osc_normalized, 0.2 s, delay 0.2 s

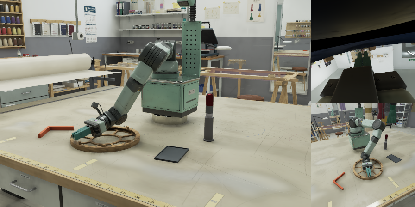R 582 -123 51, 94 -24 -23, 25 97 0, 6. Camera 1460 827 465, -83 -52 -22, -53 85 0

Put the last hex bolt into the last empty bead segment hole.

[0.003, -0.004, -0.013, 0.000, 0.000, 0.000, 1.00]
